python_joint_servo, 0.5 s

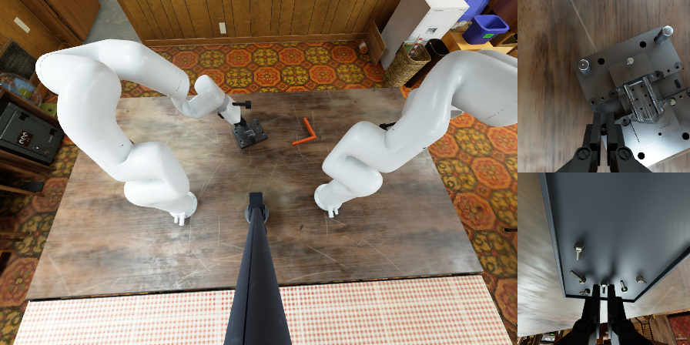R joints -42 20 -11 130 -43 31 114, 310 -736 32, -26 -33 -91, 79 -61 0, 8. L joints -7 20 36 134 41 22 -102, 464 57 52, 0 -48 -88, -100 0 0, 6. Camera -104 -3 782, 36 -2 -93, -5 -100 0
right.servo_j([-0.725, 0.349, -0.184, 2.272, -0.748, 0.546, 1.983])
right.gripper.move(0.008)
left.servo_j([-0.117, 0.344, 0.620, 2.337, 0.716, 0.384, -1.772])
left.gripper.move(0.006)

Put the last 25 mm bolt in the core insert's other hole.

right.servo_j([-0.513, 0.371, -0.396, 2.284, -0.624, 0.502, 1.907])
right.gripper.move(0.003)
left.servo_j([-0.171, 0.358, 0.673, 2.342, 0.673, 0.369, -1.742])
left.gripper.move(0.000)
